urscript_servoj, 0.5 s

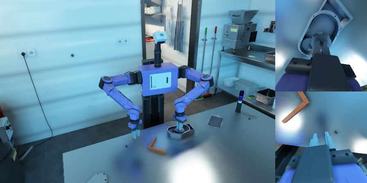R joints 116 58 46 102 -57 -79 29, 501 -319 87, 0 1 -100, 49 -87 -1, 26. L joints 93 19 73 90 -61 -91 -147, 493 28 73, 1 3 -100, 90 44 2, 11. Torso joints 708. Base. Camera 1581 -510 964, -88 18 -43, 22 97 -5
servoj([2.0327, 1.0071, 0.8011, 1.7728, -1.0005, -1.3794, 0.5053]) # right
rq_move(184) # right
servoj([1.6301, 0.3294, 1.2766, 1.5713, -1.0659, -1.5817, -2.5633]) # left
rq_move(225) # left
set_torso([0.708])
set_base([0.000, 0.000, 0.0000])

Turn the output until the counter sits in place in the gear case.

servoj([2.0346, 1.0097, 0.8005, 1.7757, -1.0015, -1.3799, 0.5062]) # right
servoj([1.6224, 0.3284, 1.2909, 1.5684, -1.0685, -1.5886, -2.6765]) # left
rq_move(255) # left
set_base([0.000, 0.000, 0.0001])
